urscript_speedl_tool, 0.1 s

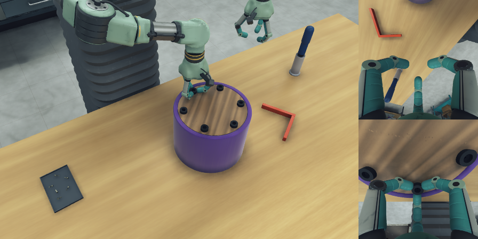R 49 785 795, 0 100 0, -100 0 -1, 20, tips 0 -20 131, 16 6 131, -15 6 131. L 264 689 976, 0 100 0, -100 0 -1, 42, tips 0 29 133, 25 -14 132, -25 -15 133. Base. Camera 973, 0 76 65, 100 0 0

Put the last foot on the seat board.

speedl(in_tool([0.000, 0.000, 0.000, 0.00, 0.00, 0.00]), a=5) # right
rq_move(211) # right
set_thumb([0.000, -0.010, 0.000]) # right
set_index([0.021, 0.003, 0.000]) # right
set_middle([-0.012, 0.002, 0.000]) # right
speedl(in_tool([0.000, 0.000, 0.000, 0.00, 0.00, 0.00]), a=5) # left
rq_move(180) # left
set_thumb([0.000, 0.000, 0.000]) # left
set_index([0.000, 0.000, 0.000]) # left
set_middle([0.000, 0.000, 0.000]) # left
set_base([0.000, 0.000, 0.00])
